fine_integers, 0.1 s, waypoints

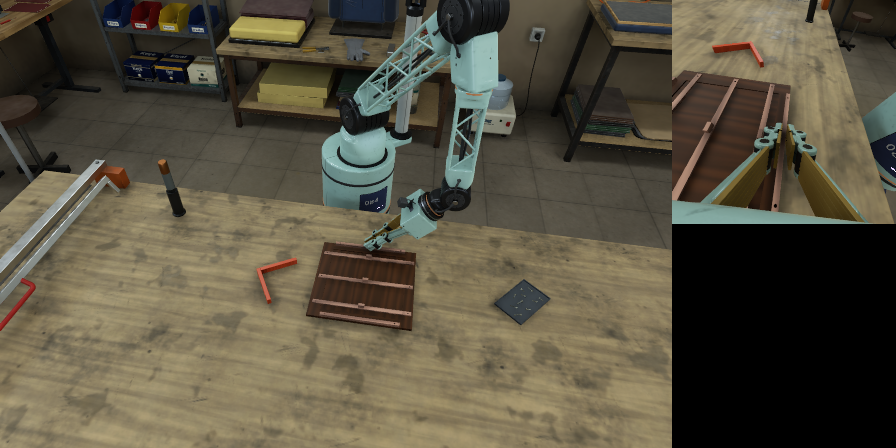R 411 -175 40, -40 -54 -74, -81 59 0, 8. Base. Camera 1259 -735 1120, -64 32 -70, 45 89 0
41098,-17486,3972,11069,-21894,4256,791,0,0,0

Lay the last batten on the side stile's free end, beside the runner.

41098,-17486,4073,10988,-21973,4187,2220,41,34,3
